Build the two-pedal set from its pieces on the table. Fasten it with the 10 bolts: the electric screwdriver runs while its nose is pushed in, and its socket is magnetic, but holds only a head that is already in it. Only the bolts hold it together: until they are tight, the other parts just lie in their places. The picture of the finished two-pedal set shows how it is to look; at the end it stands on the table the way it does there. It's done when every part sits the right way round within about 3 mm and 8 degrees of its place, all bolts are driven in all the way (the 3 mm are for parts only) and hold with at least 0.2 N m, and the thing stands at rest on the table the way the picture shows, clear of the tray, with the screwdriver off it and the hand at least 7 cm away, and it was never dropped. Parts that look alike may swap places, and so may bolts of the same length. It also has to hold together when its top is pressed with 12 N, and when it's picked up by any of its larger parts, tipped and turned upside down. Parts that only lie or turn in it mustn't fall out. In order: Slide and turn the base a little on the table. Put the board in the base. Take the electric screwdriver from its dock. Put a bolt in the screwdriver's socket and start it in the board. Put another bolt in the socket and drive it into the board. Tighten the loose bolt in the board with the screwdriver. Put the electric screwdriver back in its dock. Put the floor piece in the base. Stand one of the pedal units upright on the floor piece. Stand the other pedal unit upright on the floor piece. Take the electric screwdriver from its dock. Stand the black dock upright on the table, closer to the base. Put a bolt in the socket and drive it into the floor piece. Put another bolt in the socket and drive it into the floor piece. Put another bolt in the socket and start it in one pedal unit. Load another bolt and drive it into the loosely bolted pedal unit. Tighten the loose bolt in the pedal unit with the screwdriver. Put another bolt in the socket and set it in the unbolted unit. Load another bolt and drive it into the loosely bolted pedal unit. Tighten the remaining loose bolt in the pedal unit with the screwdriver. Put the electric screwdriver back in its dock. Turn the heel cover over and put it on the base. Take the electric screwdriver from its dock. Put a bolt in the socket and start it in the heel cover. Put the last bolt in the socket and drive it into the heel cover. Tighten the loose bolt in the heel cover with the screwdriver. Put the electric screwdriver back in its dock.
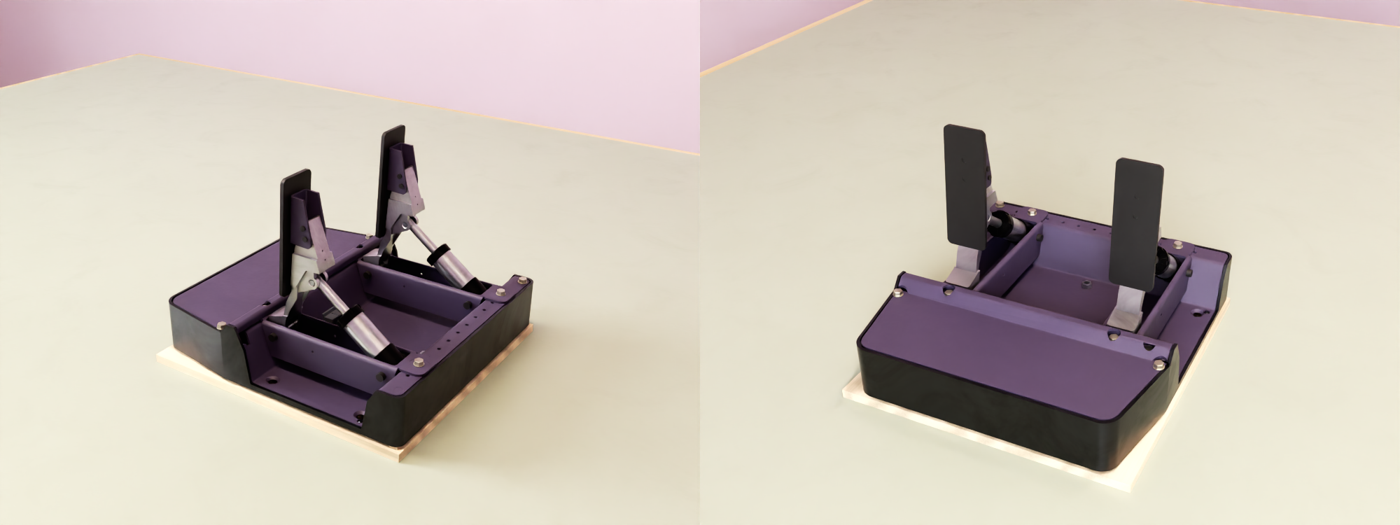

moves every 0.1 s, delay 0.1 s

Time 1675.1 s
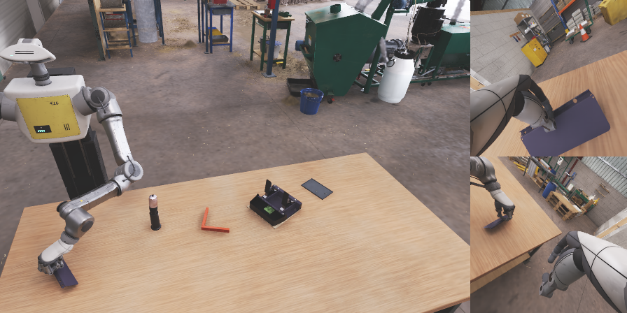C536 R243717430500600499566500425013t516530622i518571623m507547580r489543571e155658502 L333768427485597482566524571000t518457623i521446622m507452568r489453561e381732536

L507494509487500512500t500479489
L508495510487500512500t500479489i503517489
L508497510486500512500t500479489
L509498511486500512500t500479489
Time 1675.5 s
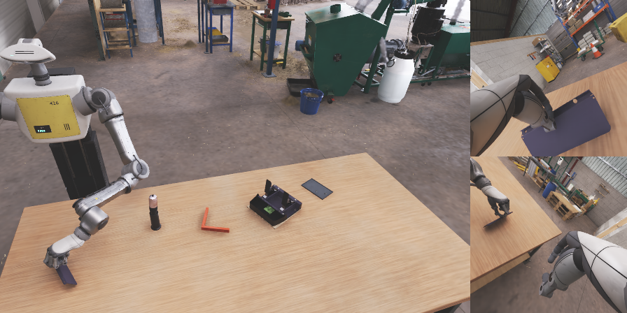C536 R243717430500600499566500425013t516530622i518571623m507547580r489543571e155658502 L335765430468588464560548564000t518457623i520446622m507452568r489453561e384738547

L510499512487500512500t500479489
L511499514489500510500t500479489
L513499516492500507500t500479489
L514500518496501504500t500479489
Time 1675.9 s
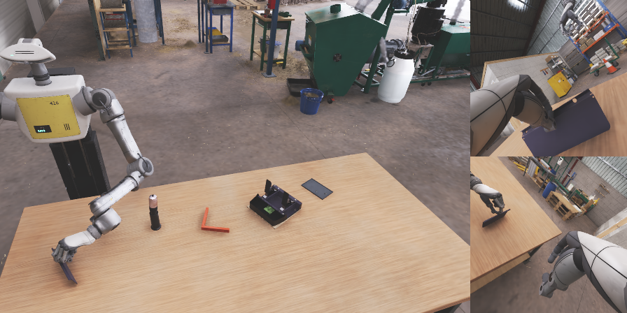C536 R243717430500600499566500425013t516530622i518571623m507547580r489543571e155658502 L339763434456574450550567555000t518457623i520446622m507452568r489453561e387742557

L514501519499501501500t500481491i503515492
L510501515503500498500t500492497i501506497
L506499509506500495500t500500499i501500500
L501498503507501494500t500501500i500497501m500500502r500501502
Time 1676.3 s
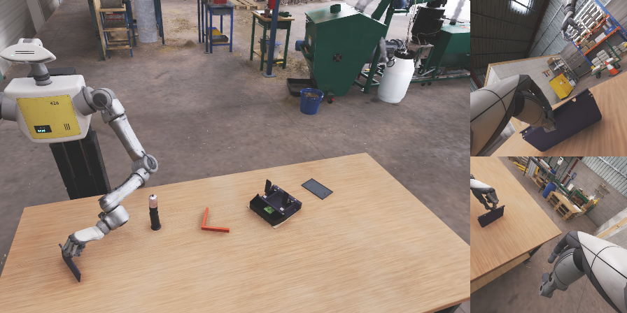C536 R243717430500600499566500425013t516530622i518571623m507547580r489543571e155658502 L344763440456575450550567555000t518457623i520446622m507452568r489453561e391743564

L499498500506501495500t499504500i499493501m500501505r500502505
L499498499504500497500t499505500i498491501m500500506r500501506
Lm500500507r500501506
Lm500500503r500501505
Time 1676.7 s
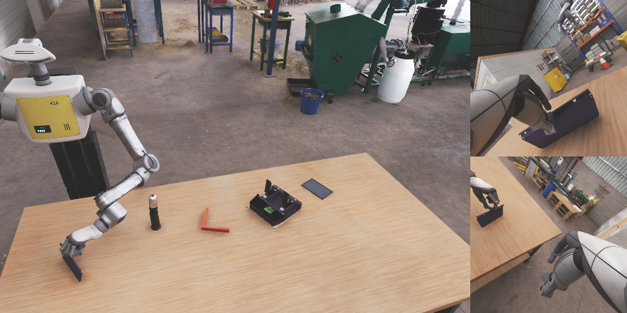C536 R243717430500600499566500425013t516530622i518571623m507547580r489543571e155658502 L344763440460581456555559559001t518462623i519437623m507452573r489455566e394741562

Lm500500502r500502504
Lm500500502
hold
Lm500500502
Lm500500502
hold
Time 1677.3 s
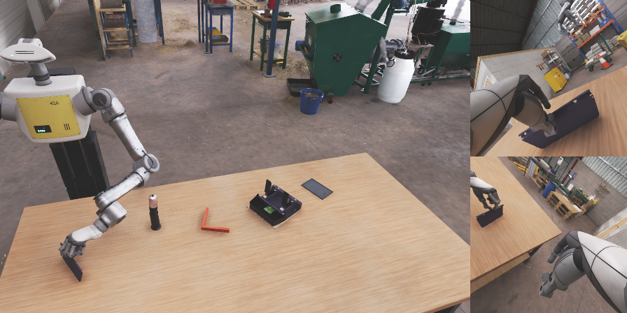C536 R243717430500600499566500425013t516530622i518571623m507547580r489543571e155658502 L344763440460581456555559559003t517463623i519435624m507453579r489457571e394741562

Lm499500502
hold
Lm500500501
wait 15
L500499501501500498500t500501499
L499499500503500496500
L497499499506500493500
